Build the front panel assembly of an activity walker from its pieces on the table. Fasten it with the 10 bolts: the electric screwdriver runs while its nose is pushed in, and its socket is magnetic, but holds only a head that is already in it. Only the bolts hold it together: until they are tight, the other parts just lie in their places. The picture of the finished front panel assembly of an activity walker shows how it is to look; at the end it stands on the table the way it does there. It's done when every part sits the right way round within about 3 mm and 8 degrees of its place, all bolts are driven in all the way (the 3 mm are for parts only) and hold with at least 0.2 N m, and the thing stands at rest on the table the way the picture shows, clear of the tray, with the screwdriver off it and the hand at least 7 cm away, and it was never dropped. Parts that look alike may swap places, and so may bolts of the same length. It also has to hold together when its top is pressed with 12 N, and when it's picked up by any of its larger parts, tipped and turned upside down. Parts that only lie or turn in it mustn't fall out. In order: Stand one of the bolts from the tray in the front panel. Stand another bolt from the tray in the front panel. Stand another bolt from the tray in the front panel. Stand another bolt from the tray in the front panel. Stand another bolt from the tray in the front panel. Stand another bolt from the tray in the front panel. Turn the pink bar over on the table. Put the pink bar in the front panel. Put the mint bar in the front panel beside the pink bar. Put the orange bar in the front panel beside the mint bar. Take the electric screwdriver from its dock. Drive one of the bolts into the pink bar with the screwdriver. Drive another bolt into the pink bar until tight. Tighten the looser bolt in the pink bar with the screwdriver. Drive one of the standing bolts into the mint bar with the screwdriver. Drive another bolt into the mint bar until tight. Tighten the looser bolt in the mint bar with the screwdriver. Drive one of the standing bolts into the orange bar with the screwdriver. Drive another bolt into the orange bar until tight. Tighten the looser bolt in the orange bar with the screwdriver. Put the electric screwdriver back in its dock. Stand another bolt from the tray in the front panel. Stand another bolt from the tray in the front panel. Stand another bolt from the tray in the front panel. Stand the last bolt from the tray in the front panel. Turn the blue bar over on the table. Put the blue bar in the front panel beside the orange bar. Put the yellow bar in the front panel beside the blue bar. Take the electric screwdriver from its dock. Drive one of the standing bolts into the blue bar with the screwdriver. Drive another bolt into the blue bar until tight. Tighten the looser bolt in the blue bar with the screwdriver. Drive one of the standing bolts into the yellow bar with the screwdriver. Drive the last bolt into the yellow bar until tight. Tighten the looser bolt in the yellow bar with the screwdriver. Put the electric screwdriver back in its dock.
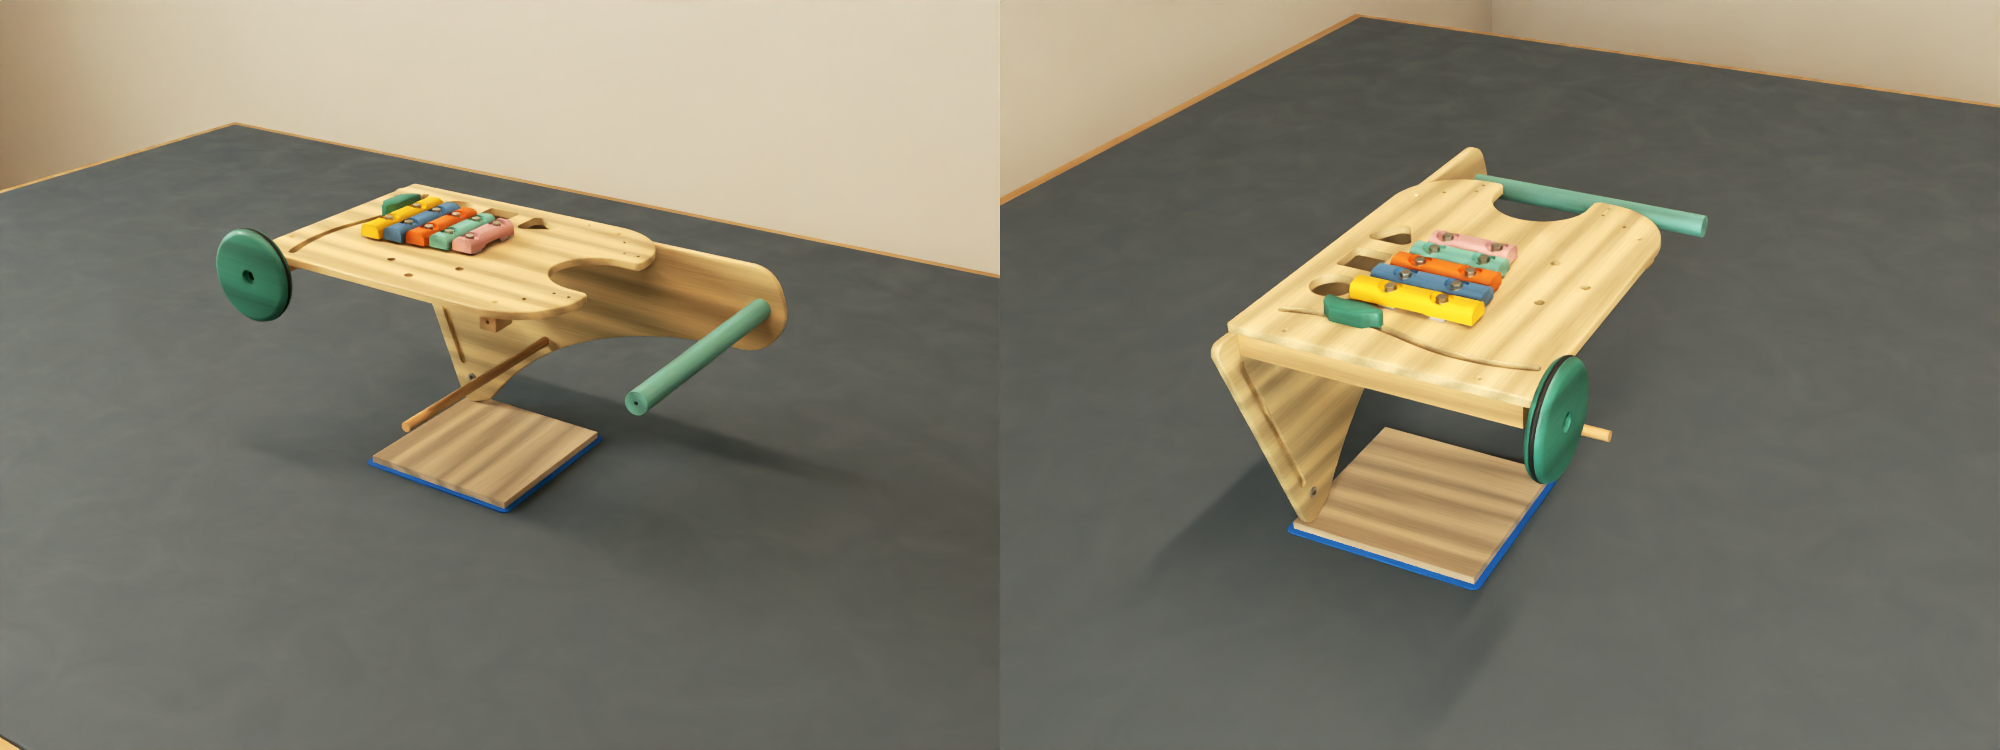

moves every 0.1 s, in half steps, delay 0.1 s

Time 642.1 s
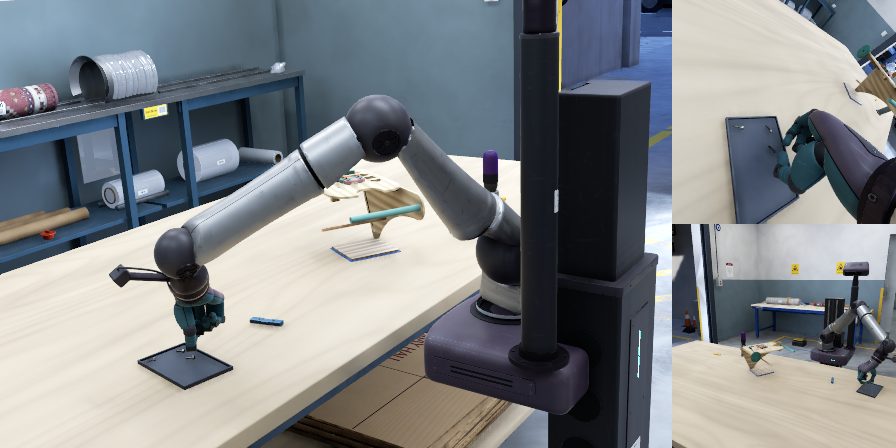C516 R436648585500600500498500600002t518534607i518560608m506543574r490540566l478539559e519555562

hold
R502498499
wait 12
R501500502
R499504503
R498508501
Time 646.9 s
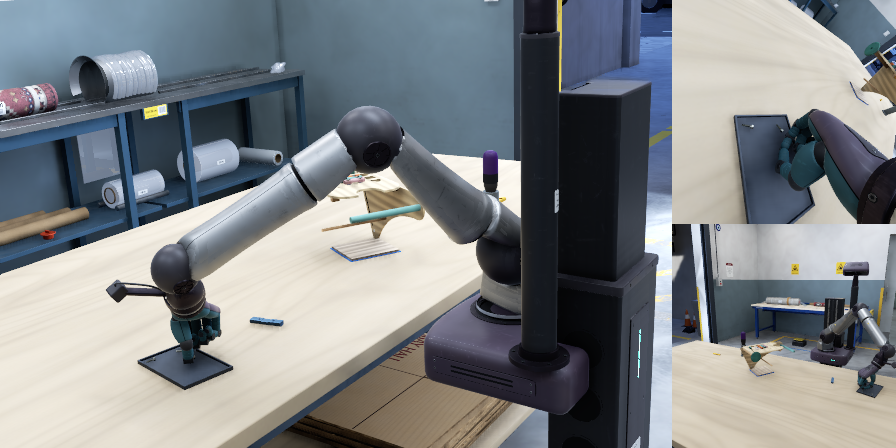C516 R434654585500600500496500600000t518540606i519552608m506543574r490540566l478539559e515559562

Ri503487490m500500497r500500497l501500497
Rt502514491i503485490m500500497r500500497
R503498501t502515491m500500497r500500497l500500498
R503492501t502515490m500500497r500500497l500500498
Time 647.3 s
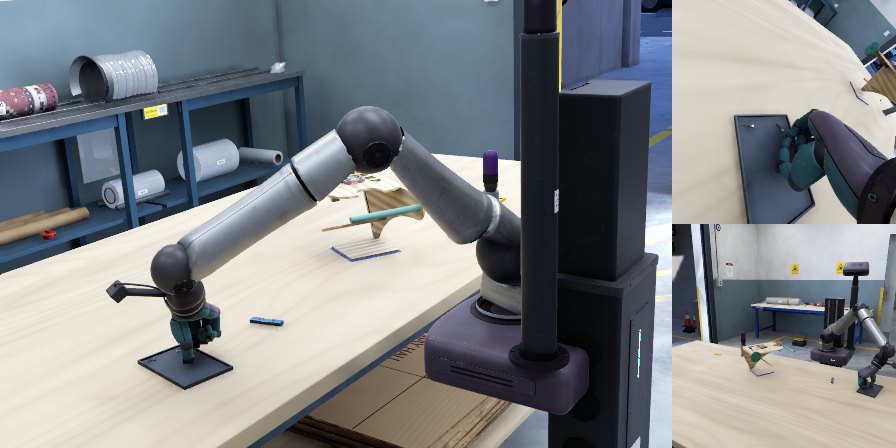C516 R434655585500600500496500600000t518540606i519552607m506543570r490540562l479539556e515559562

R503482501t502516490i503485489m500500497r500500497l500500498
R502468503m500500497l500501498
R502460503m500500497r500501498l500501498
R501468502m500500497l500501498
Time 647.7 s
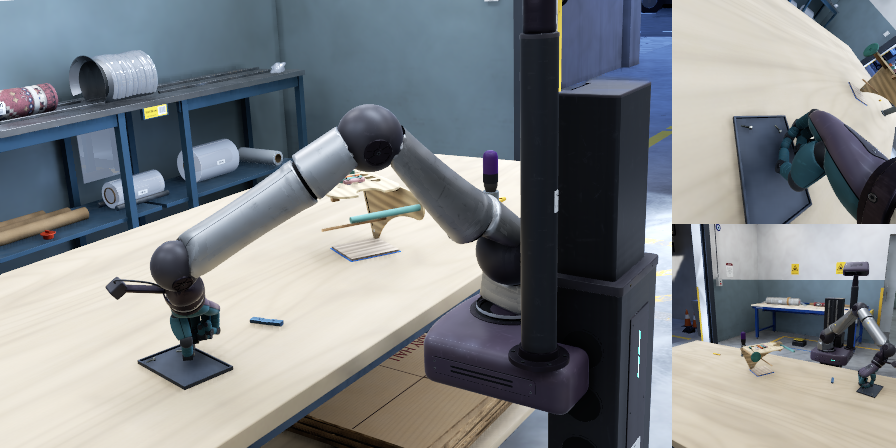C516 R434652585501600500496500600000t518540606i519552608m506543566r490540559l479540554e516558562

Rm500501498r500501498l500501498
R503494501m500501498
Rm500501499r499501499l500501499
Rm500501499
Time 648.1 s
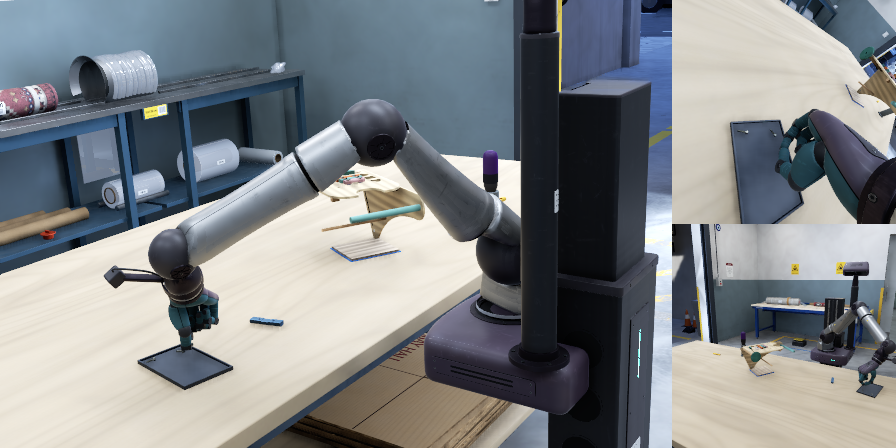C516 R434649586501600500496500600000t518540606i520552608m506544563r491541557l478541552e517556563

Rr499502499
Ri503484488
hold
hold
hold
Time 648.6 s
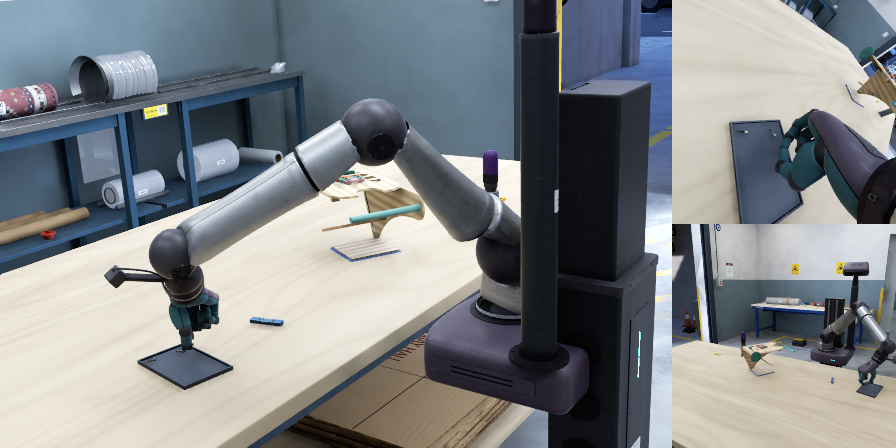C516 R434649586501600500496500600000t518540606i519552608m506545562r490543556l478542551e517556563

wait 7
R504486507t502515490
R509464521501498497500
R517438544502498492500
R527420566500496486500
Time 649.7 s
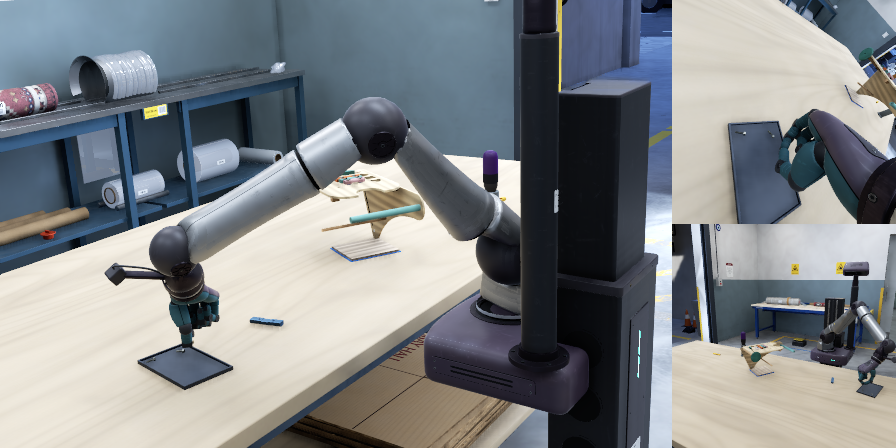C516 R434647587501600500496500600000t518540606i519552608m506545562r490543556l478542551e518555563

R534410581501494483500
R537408588501492480500
R539408592503492479500
R537408593503494479500
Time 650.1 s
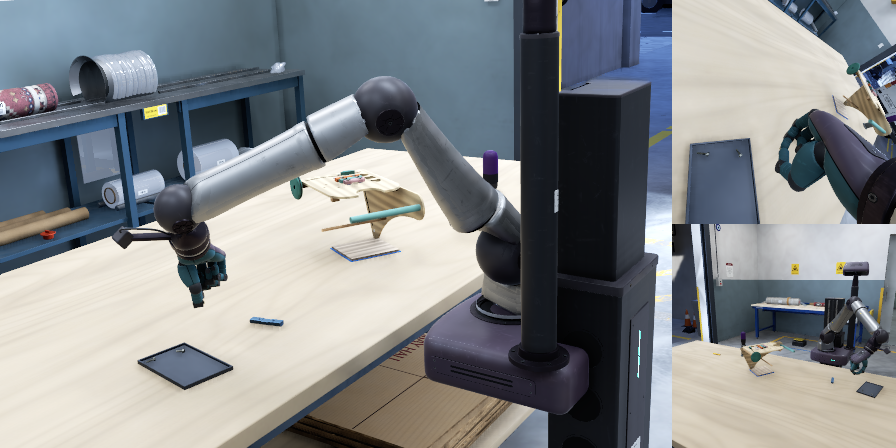C516 R440630601512599500492501600000t518540606i519552608m506545562r490543556l478542551e524547572

R537408593503494479500
R538406594503494479500
R541410598503492479500
R542416599503492479500
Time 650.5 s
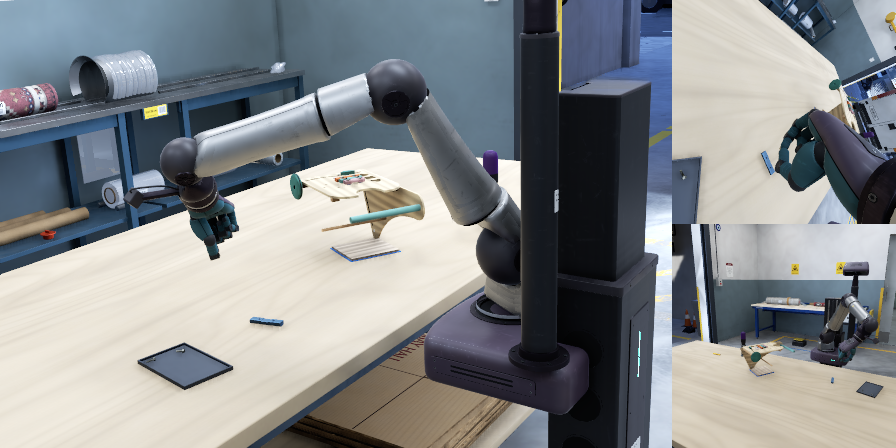C516 R446617615523597502489500599000t518540606i519552608m506545562r490543556l478542551e527543578

R543430606503492479500
R547446611503494479500
R550464616504494481500
R553478621506494480500
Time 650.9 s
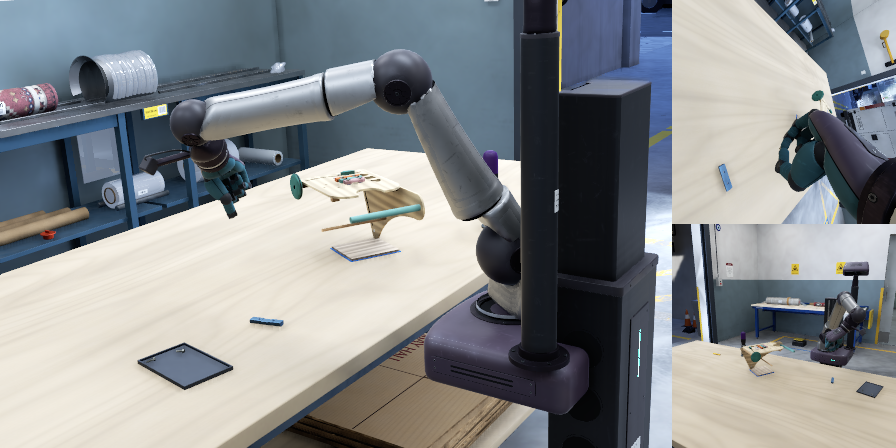C516 R455603636536593505484501599000t518540606i519552608m506545562r490543556l478542551e529541585

R553488623506492480500
R551494625506492480500
R550498623503494483500
R552498622
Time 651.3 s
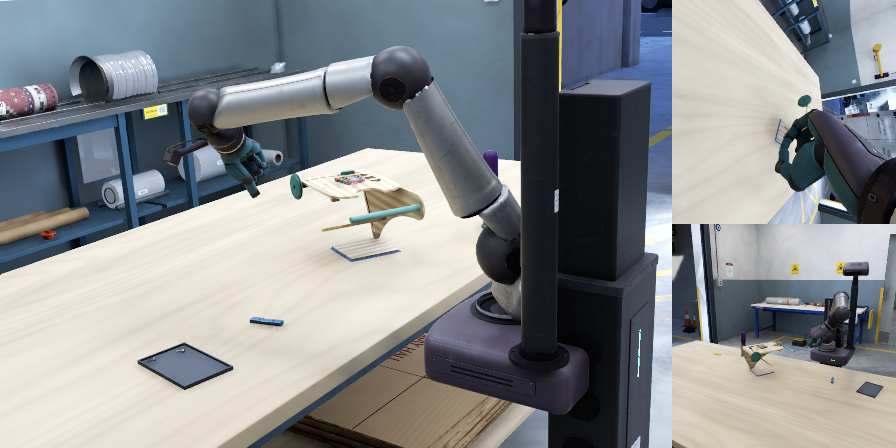C516 R463601654546589509480501598000t518540606i519552608m506545562r490543556l478542551e529540590

R553498623
R551498625
R551500625
R553504623
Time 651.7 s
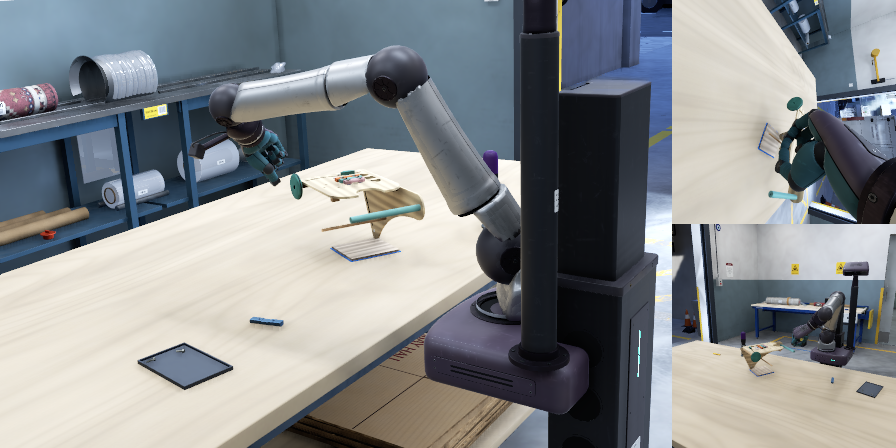C516 R472601678549586510479501598000t518540606i519552608m506545562r490543556l478542551e528541599

R554506622i504484487
R554510622
R554512622t502515491
R555512624
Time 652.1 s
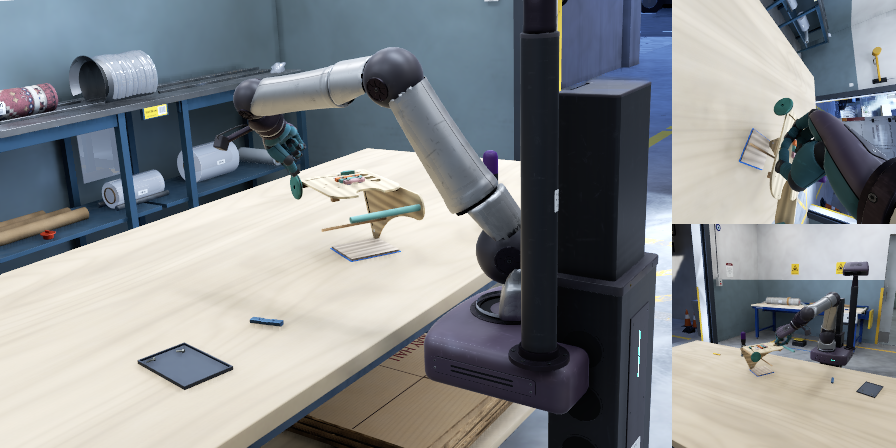C516 R480602697549586509479501598000t518540606i519552608m506545562r490543556l478542551e527542605

R554514622
R553514621
R548516612
R543516601
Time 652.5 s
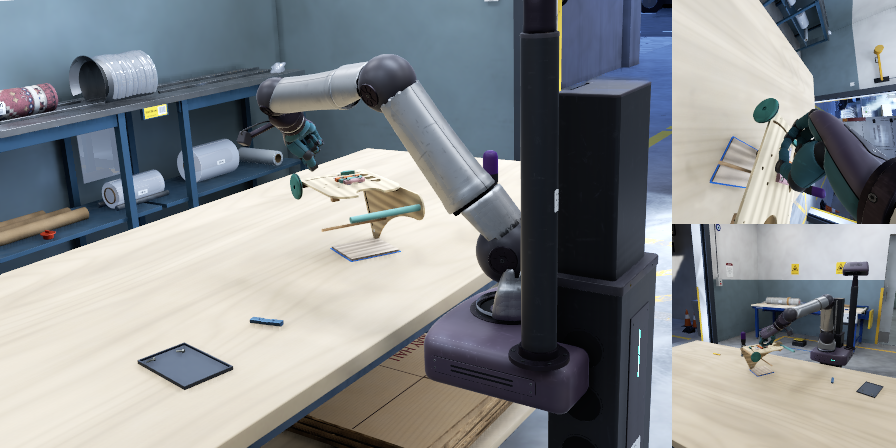C516 R489604718549586509479501598000t518540606i519552608m506545562r490543556l478542551e526546616

R535518578i504484487
R526520554
R516518532
R511512517
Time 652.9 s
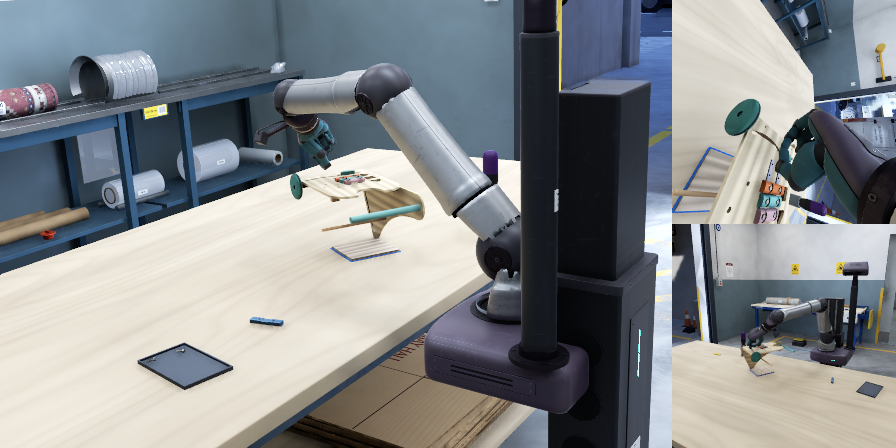C516 R495608733549586509479501598000t518540606i519552608m506545562r490543556l478542551e525551626

R508506509
hold
hold
hold
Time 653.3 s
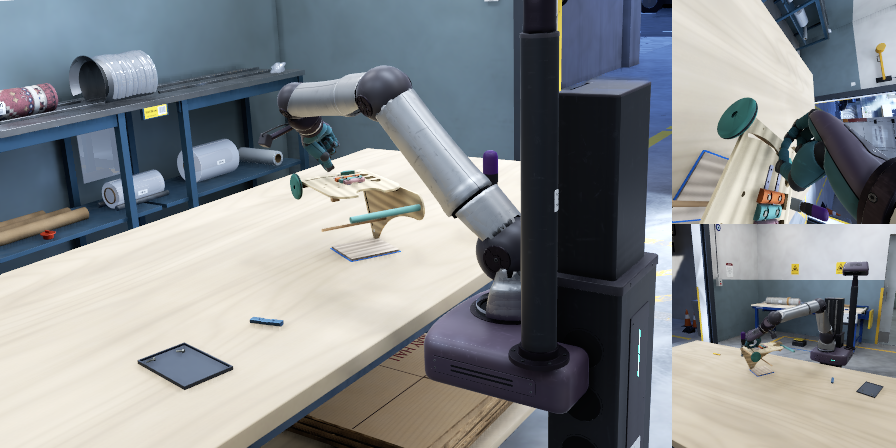C516 R496610736549587510479501598000t518540606i519552608m506545562r490543556l478542551e525552628

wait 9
R502502499
R502508499
R503512501
R503512501
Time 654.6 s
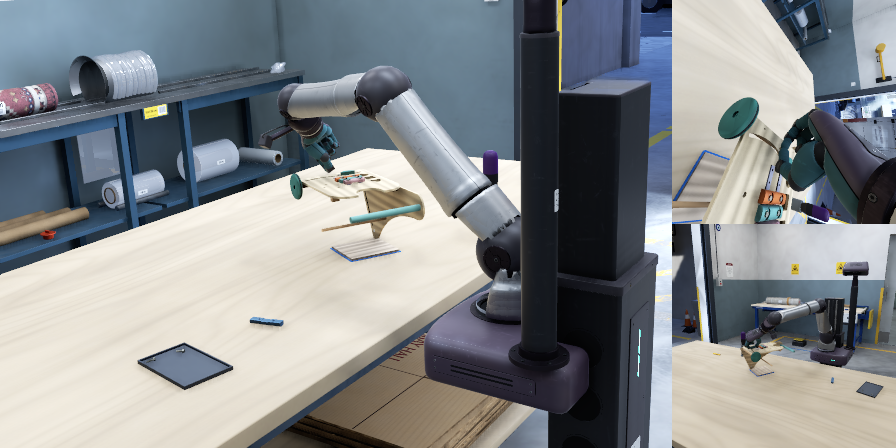C516 R496610736549587510479501598000t518540606i519552608m506545562r490543556l478542551e525552628

R503510501
R503506501
hold
hold
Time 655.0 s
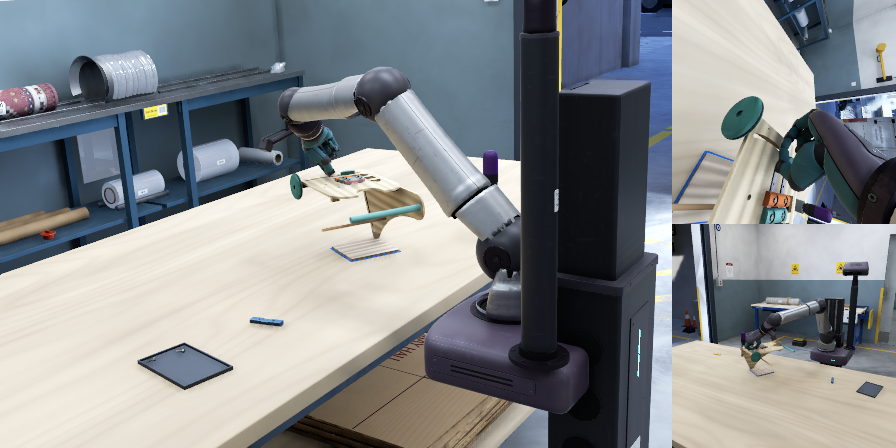C516 R497612736549587510479501598000t518540606i519552608m506545562r490543556l478542551e524552628

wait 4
Ri504484486
Rt501508496i502490493
Rt500501500i500499500
Rt500498500i500502500
Rt500496500i499504500
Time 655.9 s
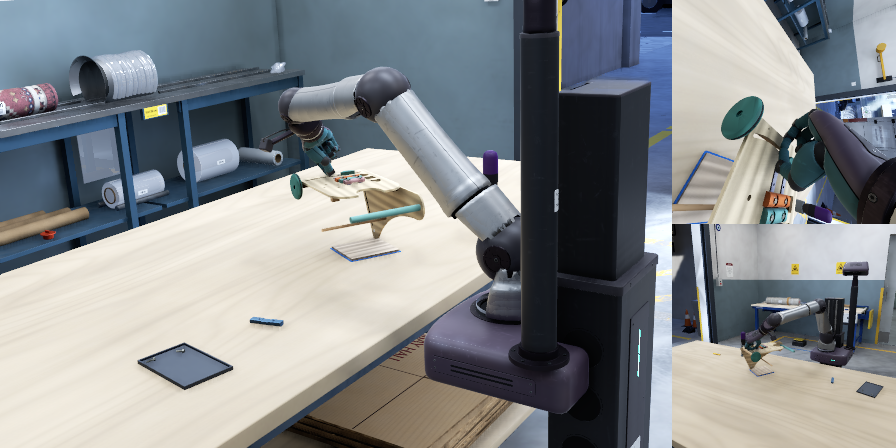C516 R497612736549587510479501598000t518540607i519552608m506545562r490543556l478542551e524552628

hold
Rt500499500i499503500m500499503r500499502l500499502
Rm500498507r500499504l501498503
Ri500501500m500498508r501497505l501498506
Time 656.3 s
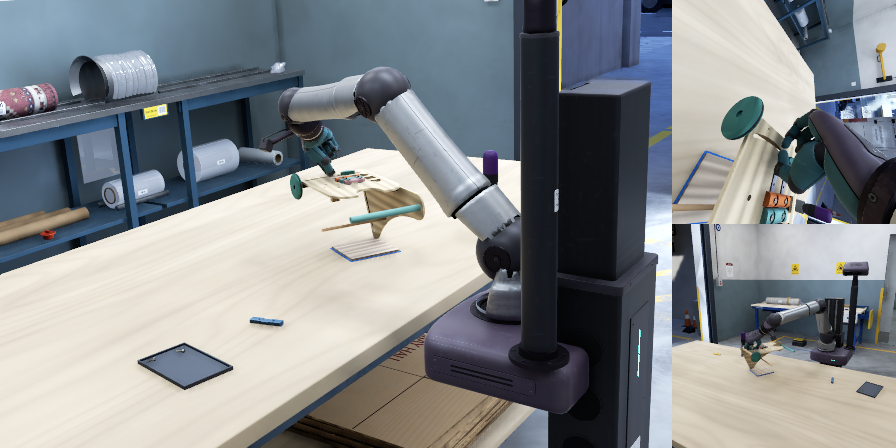C516 R497612736549587510479501598000t518536606i519556608m506545563r490543556l478542551e524552628

Rt500497500i500503500m500500504r500499506l500499504
Rm500500502r500500504l500500503
Rm500500502r500500504l500500502
Rm500500502r500500502
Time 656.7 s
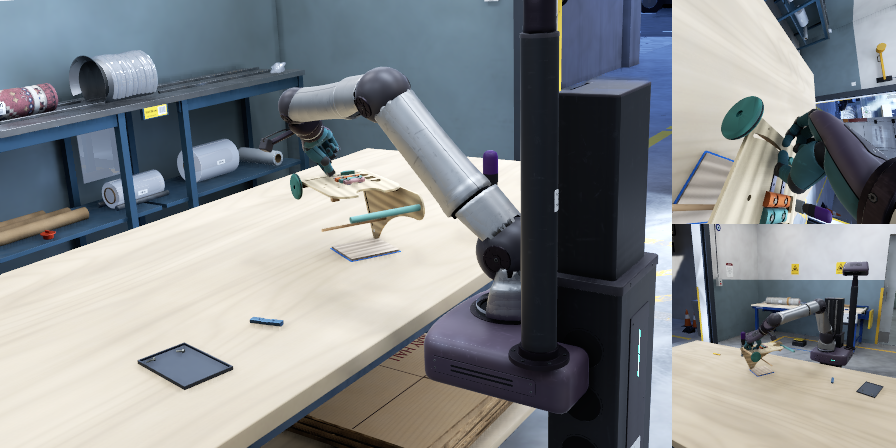C516 R497612736549587510479501598001t518535606i519559608m506543570r490541563l478540557e524552628

R502496499m500500502r500500502
R502490499m500500502r500500501l500500501
R504484499500500507500m500500502
R510482501496500519500
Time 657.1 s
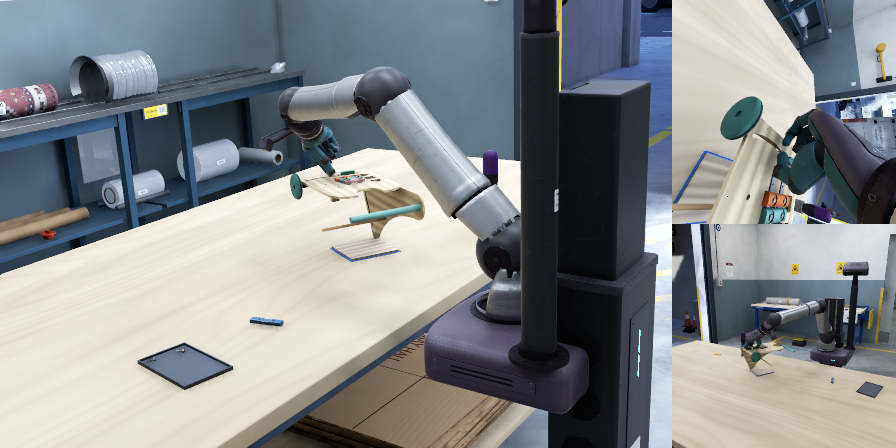C516 R497611736549587510479501598002t518534606i518559608m506543573r490540565l478540559e524552628

R517484501493500533500m500501501l501499501
R520486501490500540500
R520484501490500543500
R520484501490500543500
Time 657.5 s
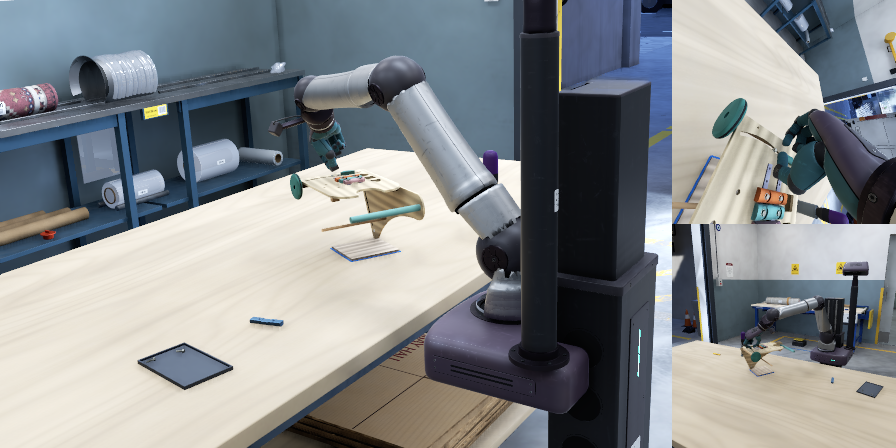C516 R498609736529595506479501598003t518534606i519559608m506544574r490540566l479539560e533546628

R519482500490500543500
R519484500491500542500
R516486499493500536500
R512490500497500524500
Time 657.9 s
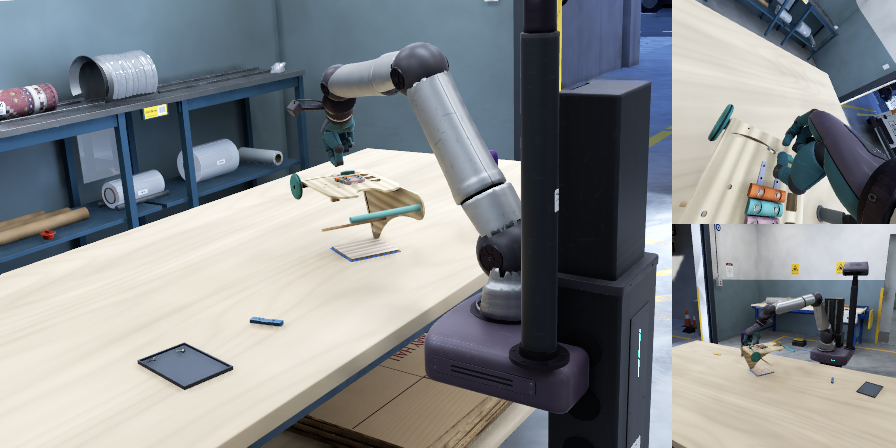C516 R500607736505600500478501598003t518534606i519559608m506544574r490540566l479539560e543542629

hold
R503496501499500506500
hold
hold
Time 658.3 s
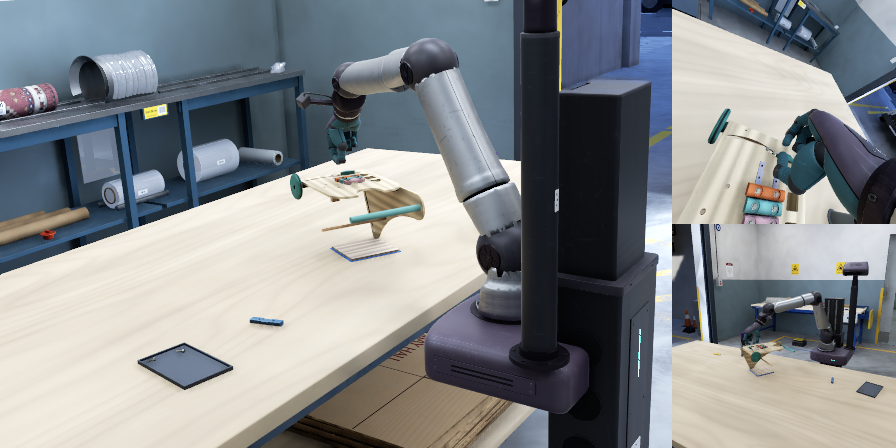C516 R501606736500600499478501598003t518534606i519559608m506544574r490540566l479539560e545541629

hold
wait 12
R497494488
R486486468500502500500
R473482441500506500500
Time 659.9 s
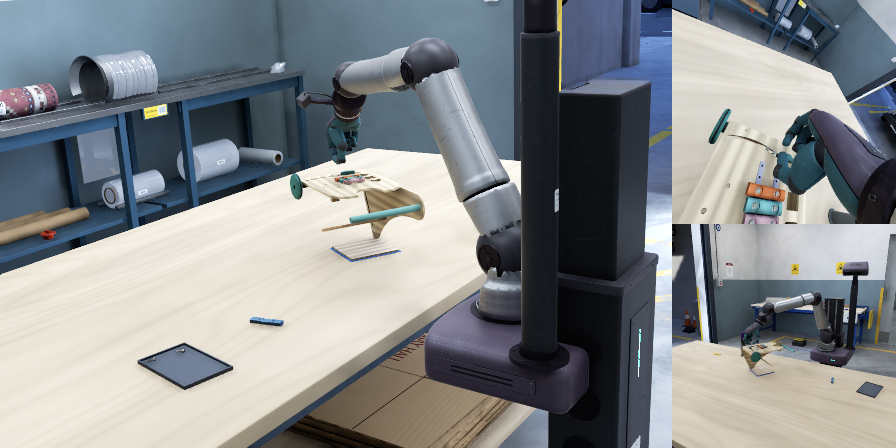C516 R500606734500600499479501598003t518534606i519559608m506544574r490540566l479539560e545541628

R462486413500510500500
R452494395500512500500
R447498384500512500500
R446500382500514500500
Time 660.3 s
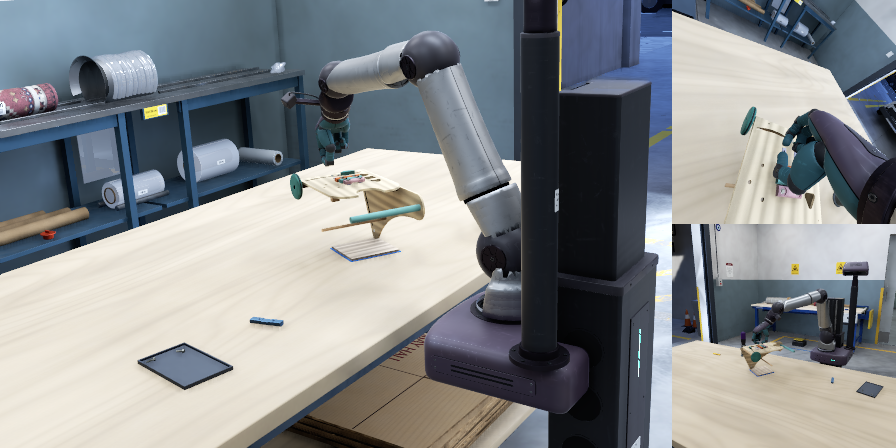C516 R493604721500600499484501599003t518534606i519559608m506544574r490540566l479539560e545537620

R448500381499514498500
R449500383499514498500
R449502383499514498500
R448502385500514500500
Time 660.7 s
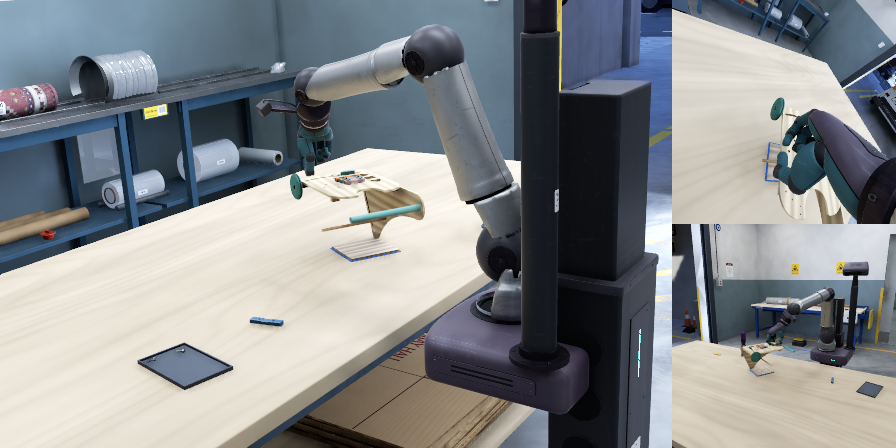C516 R484604700500600499492501600003t518534606i519559608m506544574r490540566l479539560e545534608

R446506385500514500500
R445510388500514500500
R444518386500514500500
R445526388499514498500
